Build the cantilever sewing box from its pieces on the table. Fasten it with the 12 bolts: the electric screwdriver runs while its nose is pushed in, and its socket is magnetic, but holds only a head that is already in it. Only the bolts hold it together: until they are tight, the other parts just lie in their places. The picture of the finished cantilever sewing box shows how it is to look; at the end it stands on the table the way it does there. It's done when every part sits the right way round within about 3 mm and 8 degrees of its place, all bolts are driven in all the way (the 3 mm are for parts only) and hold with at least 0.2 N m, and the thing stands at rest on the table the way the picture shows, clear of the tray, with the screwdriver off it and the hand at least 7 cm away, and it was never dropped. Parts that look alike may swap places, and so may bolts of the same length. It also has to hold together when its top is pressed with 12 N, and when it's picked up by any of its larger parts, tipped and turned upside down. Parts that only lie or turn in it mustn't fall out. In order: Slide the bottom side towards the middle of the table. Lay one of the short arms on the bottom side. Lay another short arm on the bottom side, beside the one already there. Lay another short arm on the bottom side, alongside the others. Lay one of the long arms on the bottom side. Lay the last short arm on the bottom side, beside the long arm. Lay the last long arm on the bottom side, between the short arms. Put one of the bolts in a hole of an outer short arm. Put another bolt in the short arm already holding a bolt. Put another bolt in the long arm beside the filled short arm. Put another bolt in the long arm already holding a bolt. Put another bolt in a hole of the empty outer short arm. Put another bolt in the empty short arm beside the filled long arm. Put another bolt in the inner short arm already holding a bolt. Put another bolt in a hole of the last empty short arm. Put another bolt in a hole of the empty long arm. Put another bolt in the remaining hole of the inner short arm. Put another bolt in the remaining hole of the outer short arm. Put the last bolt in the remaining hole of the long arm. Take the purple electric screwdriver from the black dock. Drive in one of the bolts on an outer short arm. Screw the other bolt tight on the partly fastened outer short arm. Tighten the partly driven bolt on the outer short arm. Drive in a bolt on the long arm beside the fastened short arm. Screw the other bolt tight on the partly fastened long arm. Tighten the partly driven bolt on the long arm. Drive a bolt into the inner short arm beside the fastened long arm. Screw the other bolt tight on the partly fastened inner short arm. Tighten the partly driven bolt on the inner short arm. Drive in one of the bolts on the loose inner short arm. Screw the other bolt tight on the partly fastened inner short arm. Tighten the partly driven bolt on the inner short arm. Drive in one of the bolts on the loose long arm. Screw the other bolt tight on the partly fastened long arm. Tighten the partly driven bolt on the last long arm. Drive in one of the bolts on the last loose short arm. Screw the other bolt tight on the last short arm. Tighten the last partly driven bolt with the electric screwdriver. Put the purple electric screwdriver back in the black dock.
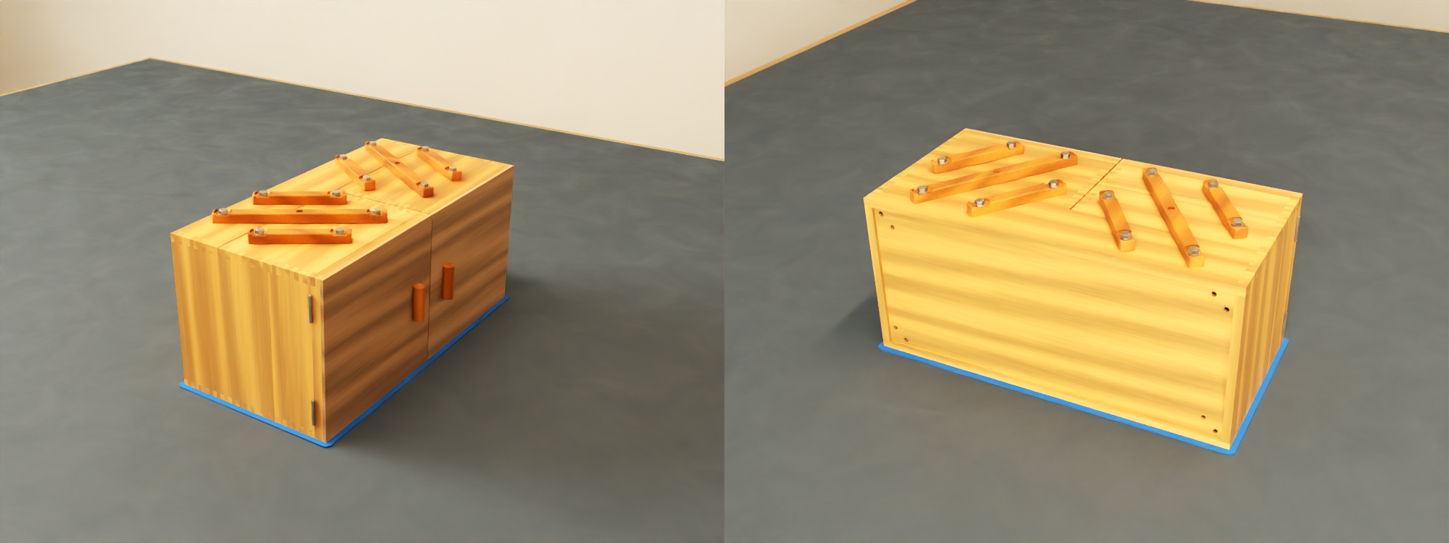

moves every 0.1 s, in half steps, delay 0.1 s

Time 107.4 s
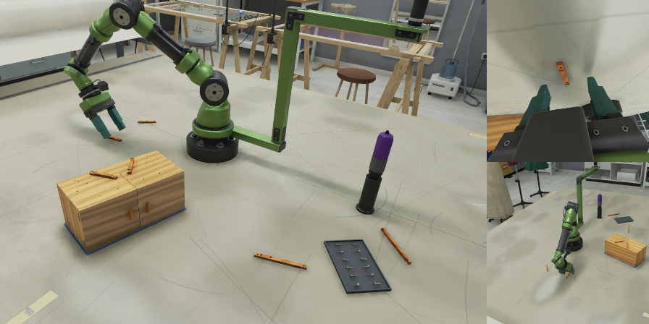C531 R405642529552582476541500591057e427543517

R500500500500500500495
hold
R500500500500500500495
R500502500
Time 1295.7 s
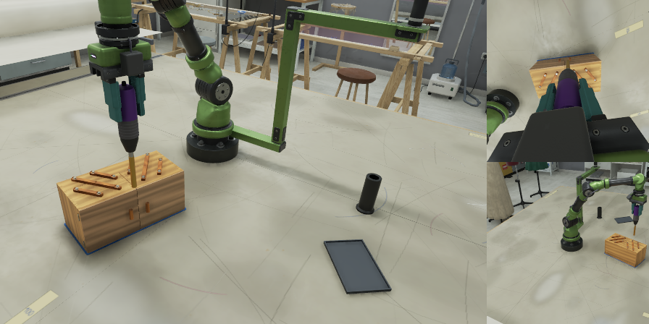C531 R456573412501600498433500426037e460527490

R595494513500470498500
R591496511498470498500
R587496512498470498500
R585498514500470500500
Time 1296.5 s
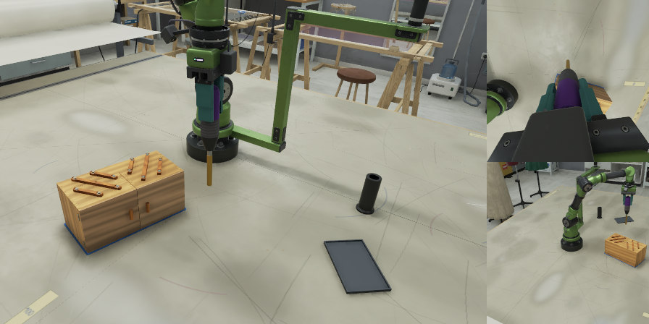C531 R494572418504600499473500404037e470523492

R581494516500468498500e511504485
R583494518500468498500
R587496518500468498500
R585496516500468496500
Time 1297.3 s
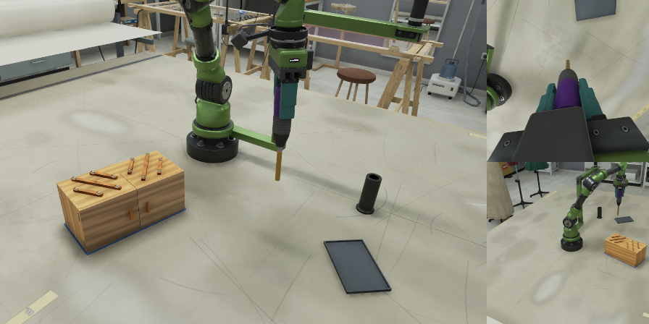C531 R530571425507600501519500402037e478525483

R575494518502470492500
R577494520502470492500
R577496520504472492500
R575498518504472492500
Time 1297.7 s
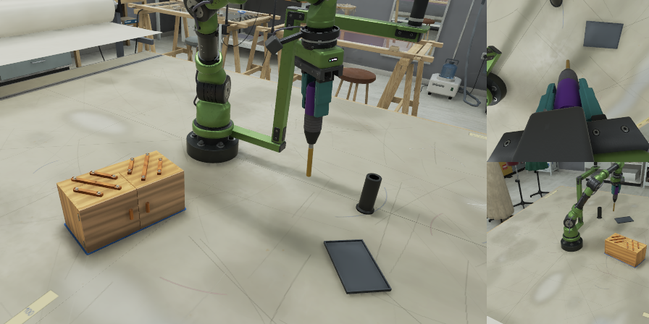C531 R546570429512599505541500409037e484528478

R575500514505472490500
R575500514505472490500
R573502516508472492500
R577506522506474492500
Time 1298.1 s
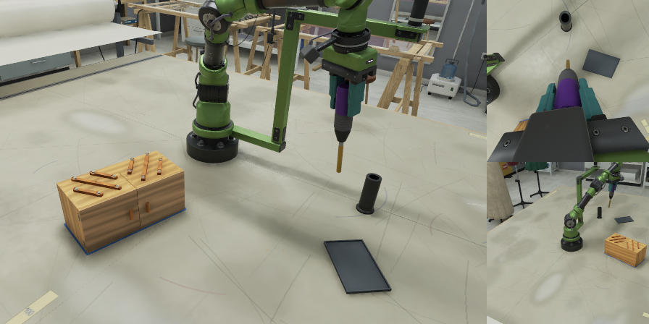C531 R562571432516598512559500419037e493533471

R580512528504478494500
R580518540502484498500e554526489
R574524546498490500500
R560522543498494500500
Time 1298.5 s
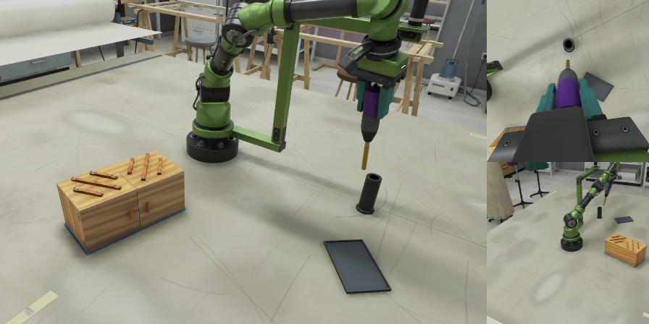C531 R579574438517597518571500430037e506539467

R542516534498498502500
R521508519
hold
hold
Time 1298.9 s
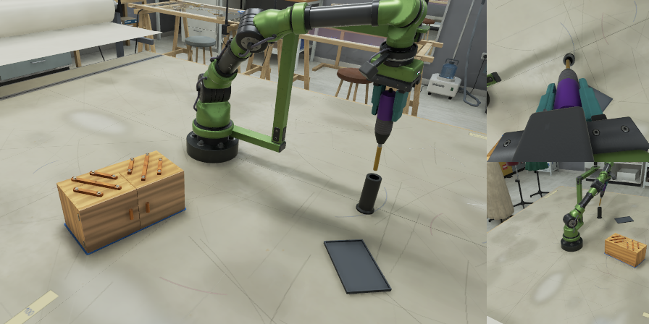C531 R589578446516597517573500432037e512541468

hold
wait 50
R502500500
R504502500498500502500
R506506500496500502500
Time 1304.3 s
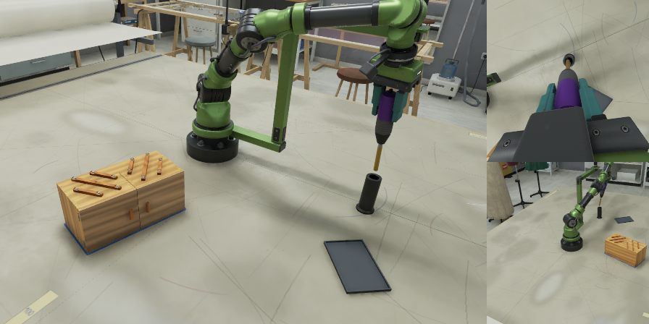C531 R589578446516597516573500432037e512541468

R506506502496500502500
R506508504496500504500
R506508506496500504500
R504508506496500502500
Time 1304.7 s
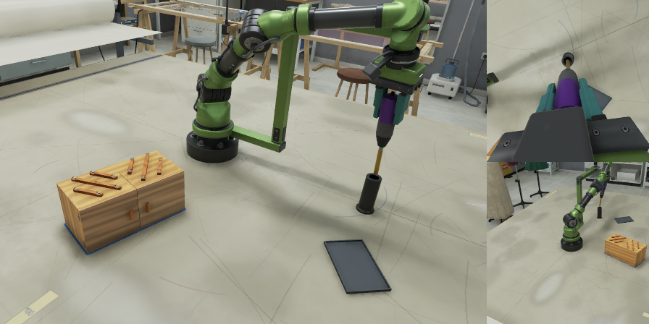C531 R590580446513598513573500432037e513541469

R502508504496500502500
R502508504498500504500
R502506504498500504500
R502506504
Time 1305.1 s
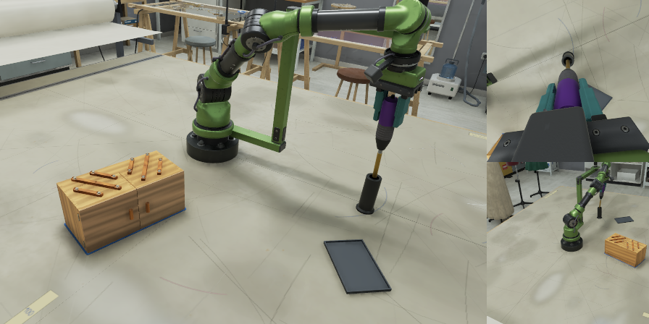C531 R591582447510599511573500432037e514541469

R502508504498500500500
R502510502498500502500
R502508502498500502500
R502508502498500502500
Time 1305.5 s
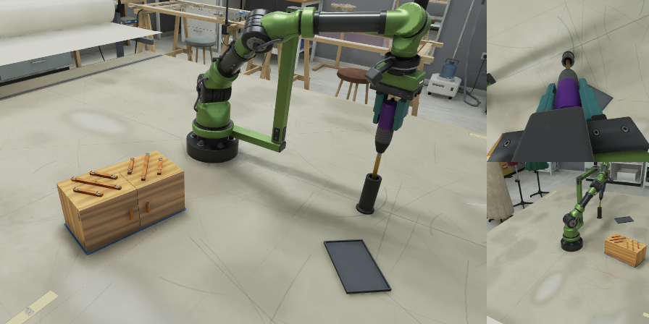C531 R591584448509599510573500432037e515541469

R502508502
R502508502
R500508500
R500508500
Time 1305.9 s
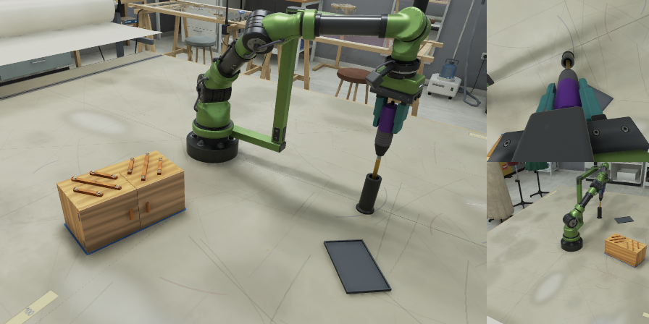C531 R592587448508599509573500432037e515542469

R500508500
R500508500498500500500
R500508500
R500508502
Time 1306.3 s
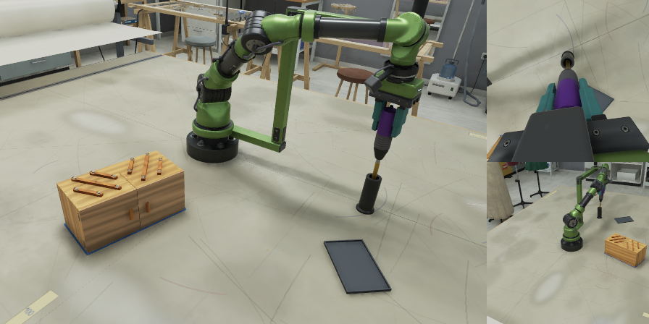C531 R592589448508599508573500432037e514542469

R500508502
R500508500
R500506500
R498506500
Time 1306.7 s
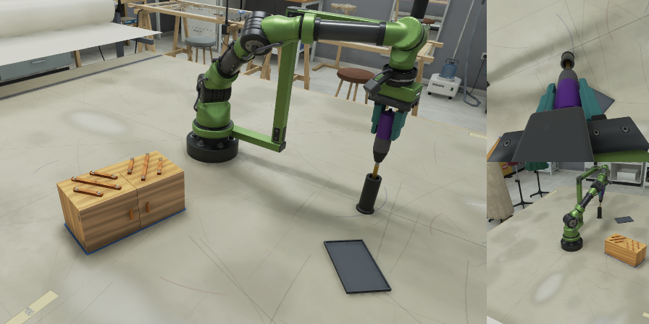C531 R592591448508599508573500432037e514542468

R500508500
R500508500
R502508500
R502506500
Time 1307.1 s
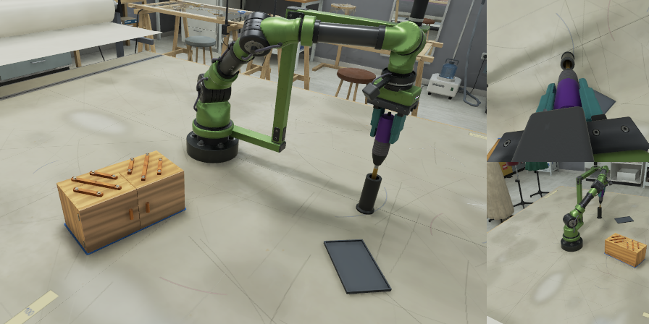C531 R592593448508599508573500432037e514543467

R502508502
R502508502498498502500
R502508502
R502506504498500502500
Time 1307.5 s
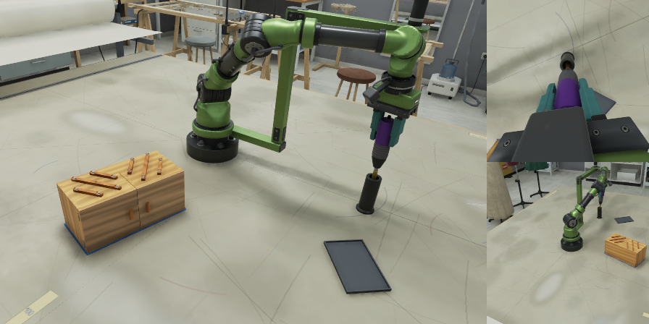C531 R592595448507599507574500432037e514543467

R502506504
R502508502498500502500
R502510502498500502500e504508494
R502510502498500502500
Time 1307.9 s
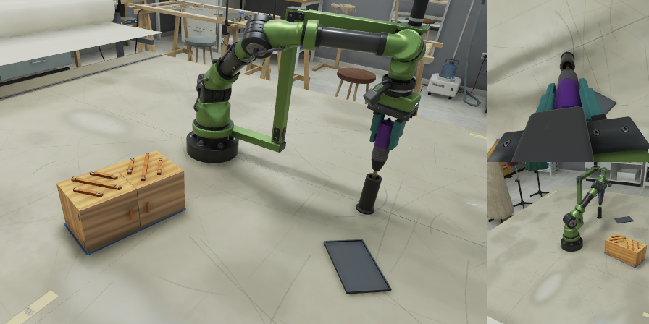C531 R593597449506600506573500432037e515544467

R502508502498500502500
R502508502498500502500
R502510502498500502500
R504510502
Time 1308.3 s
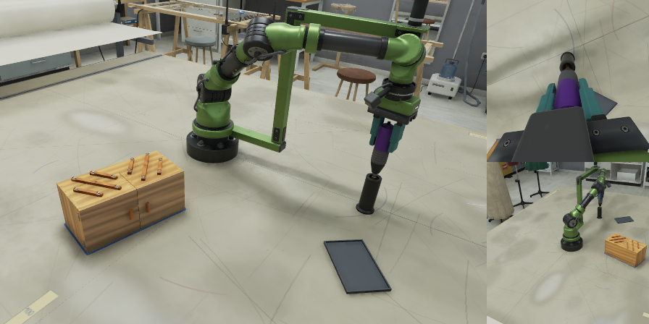C531 R593600449504600505573500432037e516545466

R504508502498500500500
R502506502496500502500
R500506502
R502506504498500502500
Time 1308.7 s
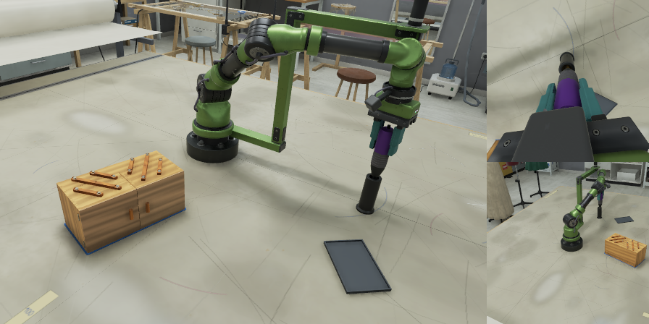C531 R594602450503600503573500432037e517545467

R502506504
R502504504498500502500
R500504504
R500504502
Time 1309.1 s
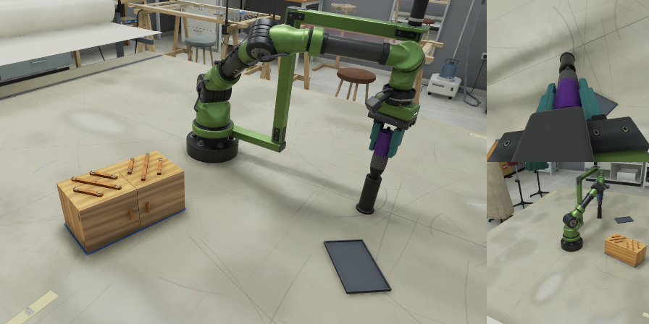C531 R594604451502600502573500432037e518546467

R500502500
R498502500
R498502500
R500502500
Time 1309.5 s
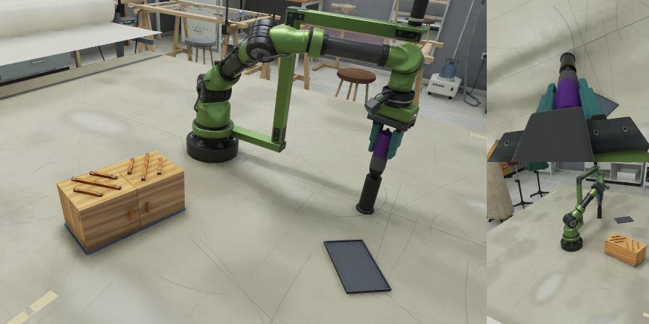C531 R594605451502600502573500432037e517546467

R502502500
R502502500
hold
R500500498
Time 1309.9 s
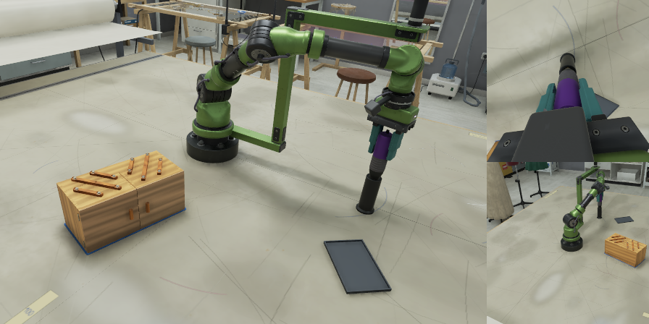C531 R594606451502600502573500432037e518546466

hold
hold
R500498498498500500500
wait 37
R500500500
R500504500498500500527
hold
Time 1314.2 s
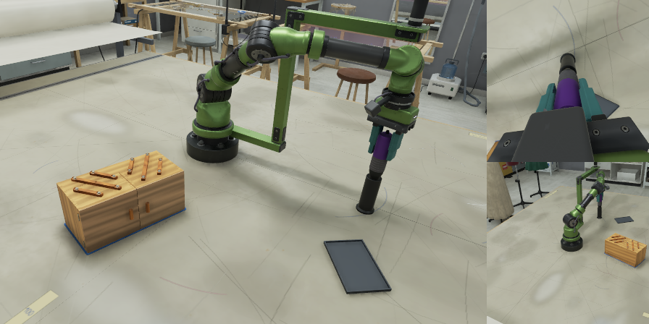C531 R594606451502600502573500432037e518546466

hold
hold
R500500500
hold
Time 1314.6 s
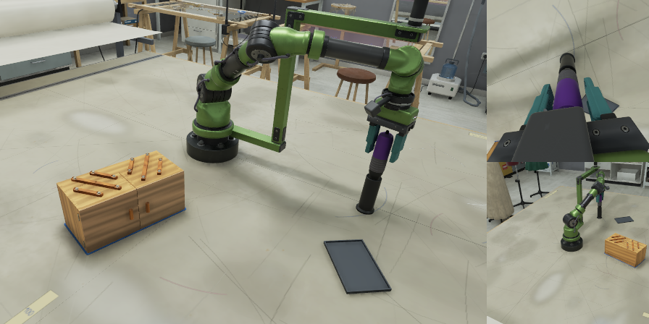C531 R594606451502600501573500432059e518546466

hold
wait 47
R498498498500500500504
R492492490
R481484481502500498510
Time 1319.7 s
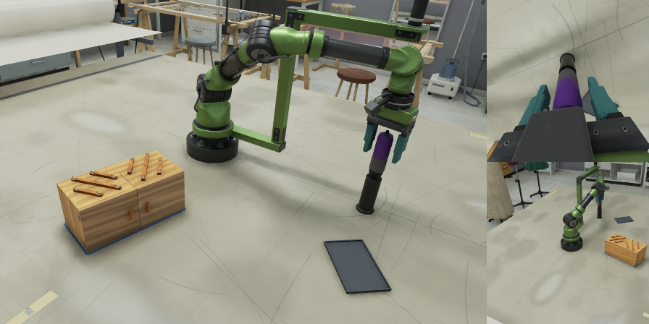C531 R594606451502600501573500432064e518546466

R464478466504500498500
R452474454504500498506
R447474443504500498500
R445478437502500498506
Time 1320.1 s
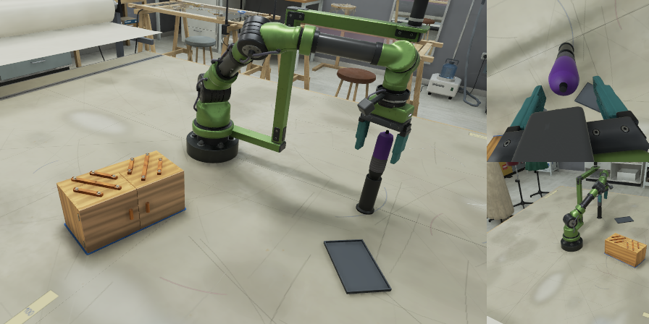C531 R587602444503600503573500432080e512544465

R441480435502500498500e459500486
R441478437502500498506
R447480441502500498500
R453482448502500498500
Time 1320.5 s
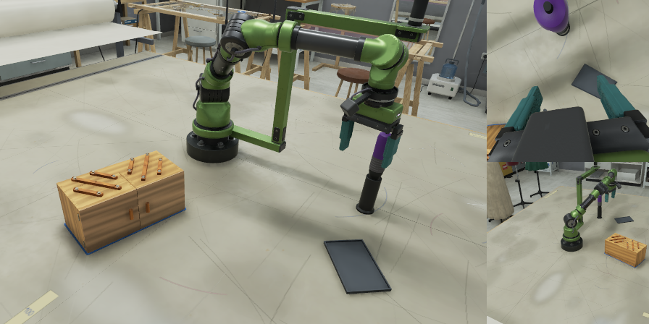C531 R575597430505600505573500432092e503543463

R462486460502500498500
R475490471
R487496485
hold
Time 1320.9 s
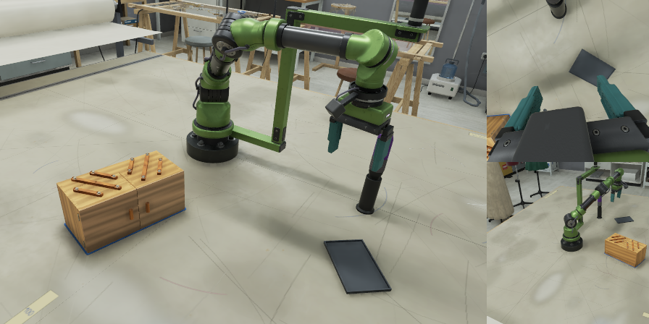C531 R567594421507600506573499432092e500543462

hold
hold
hold
hold
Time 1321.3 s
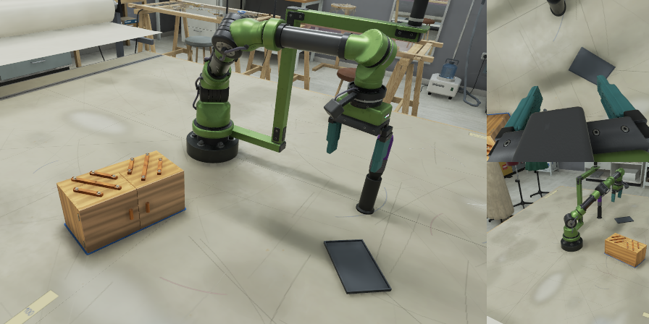C531 R567594421507600506573499432092e500543462

R500500500
hold
hold
hold
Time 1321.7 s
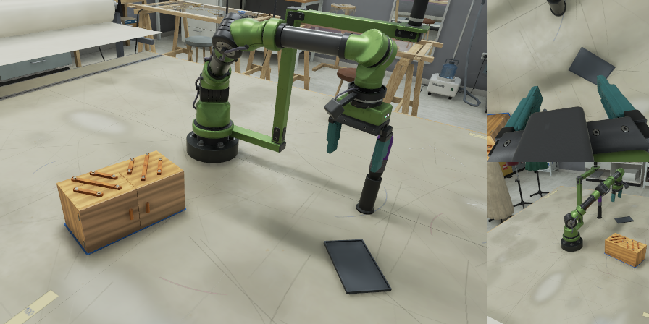C531 R567594421506600506573499432092e500543462

done
